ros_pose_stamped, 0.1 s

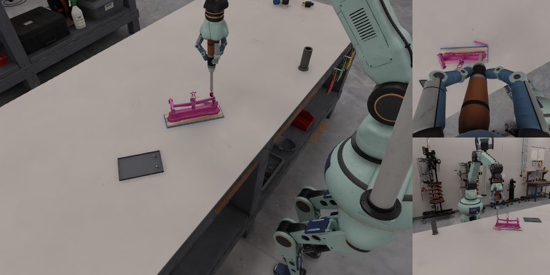R 545 2 231, 2 1 -100, -94 -33 -2, 22, tips 0 -25 144, 15 7 142, -14 7 142. Base. Camera -11 782 836, 41 -55 -73, -80 -60 -1
pose: {position: {x: 0.5447, y: 0.0015, z: 0.2315}, orientation: {x: -0.817, y: 0.577, z: -0.004, w: 0.007}}
gripper: {position: 0.0223}
thumb: {thumb_x: 0.0000, thumb_y: -0.0248, thumb_z: 0.1441}
index: {index_x: 0.0147, index_y: 0.0074, index_z: 0.1417}
middle: {middle_x: -0.0144, middle_y: 0.0072, middle_z: 0.1424}
base: {forward: 0.0000, left: 0.0000, turn_left: 0.000}

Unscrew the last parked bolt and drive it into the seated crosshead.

pose: {position: {x: 0.5441, y: 0.0022, z: 0.2344}, orientation: {x: -0.817, y: 0.577, z: -0.005, w: 0.008}}
gripper: {position: 0.0074}
thumb: {thumb_x: 0.0000, thumb_y: 0.0031, thumb_z: 0.1282}
index: {index_x: -0.0053, index_y: -0.0090, index_z: 0.1263}
middle: {middle_x: 0.0065, middle_y: -0.0099, middle_z: 0.1254}
base: {forward: 0.0000, left: 0.0001, turn_left: 0.000}
